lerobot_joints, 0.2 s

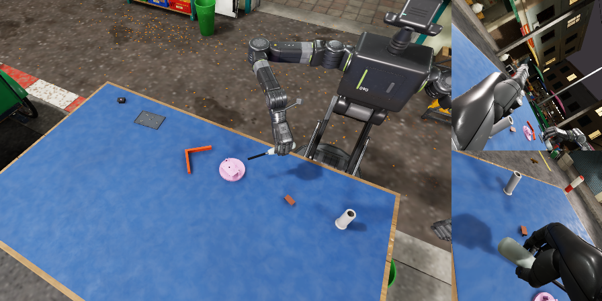R joints 95 71 -92 112 93 -51 -6, 465 -261 159, 0 0 -100, 70 71 0, 27, tips 15 25 124, 21 67 126, 4 66 125, -13 65 122, -28 63 109. L joints 58 57 -69 63 14 66 157, 549 290 232, -17 -95 25, -98 16 -8, 0, tips 54 -100 78, 23 -46 56, 5 -45 53, -12 -42 46, -29 -43 47. Torso joints 249. Base. Camera 1168 -162 1065, -52 -28 -81, -46 89 -1
{"right_j1.pos": 94.6, "right_j2.pos": 71.2, "right_j3.pos": -92.2, "right_j4.pos": 111.6, "right_j5.pos": 93.1, "right_j6.pos": -51.1, "right_j7.pos": -6.3, "right_grip.pos": 28, "right_thumb_x.pos": 15.0, "right_thumb_y.pos": 24.6, "right_thumb_z.pos": 124.3, "right_index_x.pos": 20.5, "right_index_y.pos": 66.9, "right_index_z.pos": 125.6, "right_middle_x.pos": 3.8, "right_middle_y.pos": 65.7, "right_middle_z.pos": 125.1, "right_ring_x.pos": -12.6, "right_ring_y.pos": 64.7, "right_ring_z.pos": 121.6, "right_little_x.pos": -27.7, "right_little_y.pos": 62.8, "right_little_z.pos": 109.4, "left_j1.pos": 58.3, "left_j2.pos": 57.4, "left_j3.pos": -69.3, "left_j4.pos": 63.1, "left_j5.pos": 13.6, "left_j6.pos": 65.7, "left_j7.pos": 157.5, "left_grip.pos": 0, "left_thumb_x.pos": 54.0, "left_thumb_y.pos": -100.3, "left_thumb_z.pos": 78.0, "left_index_x.pos": 22.8, "left_index_y.pos": -46.4, "left_index_z.pos": 56.3, "left_middle_x.pos": 4.9, "left_middle_y.pos": -44.8, "left_middle_z.pos": 53.4, "left_ring_x.pos": -12.5, "left_ring_y.pos": -41.8, "left_ring_z.pos": 46.3, "left_little_x.pos": -29.2, "left_little_y.pos": -43.1, "left_little_z.pos": 47.3, "t1.pos": 248.5, "forward.pos": 0.0, "left.pos": 0.0, "turn_left.pos": 0.0}

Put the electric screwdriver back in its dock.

{"right_j1.pos": 94.7, "right_j2.pos": 71.2, "right_j3.pos": -92.1, "right_j4.pos": 111.7, "right_j5.pos": 93.0, "right_j6.pos": -51.2, "right_j7.pos": -6.2, "right_grip.pos": 12, "right_thumb_x.pos": 16.5, "right_thumb_y.pos": 60.4, "right_thumb_z.pos": 110.3, "right_index_x.pos": 20.0, "right_index_y.pos": 46.8, "right_index_z.pos": 119.1, "right_middle_x.pos": 4.7, "right_middle_y.pos": 55.9, "right_middle_z.pos": 121.1, "right_ring_x.pos": -12.0, "right_ring_y.pos": 58.9, "right_ring_z.pos": 119.4, "right_little_x.pos": -27.6, "right_little_y.pos": 63.5, "right_little_z.pos": 109.4, "left_j1.pos": 58.3, "left_j2.pos": 57.4, "left_j3.pos": -69.3, "left_j4.pos": 63.1, "left_j5.pos": 13.6, "left_j6.pos": 65.7, "left_j7.pos": 157.5, "left_grip.pos": 0, "left_thumb_x.pos": 54.2, "left_thumb_y.pos": -99.8, "left_thumb_z.pos": 77.8, "left_index_x.pos": 23.1, "left_index_y.pos": -48.2, "left_index_z.pos": 56.0, "left_middle_x.pos": 4.9, "left_middle_y.pos": -46.5, "left_middle_z.pos": 52.4, "left_ring_x.pos": -12.6, "left_ring_y.pos": -43.3, "left_ring_z.pos": 46.5, "left_little_x.pos": -29.3, "left_little_y.pos": -43.9, "left_little_z.pos": 46.8, "t1.pos": 248.6, "forward.pos": 0.0, "left.pos": 0.3, "turn_left.pos": 0.0}
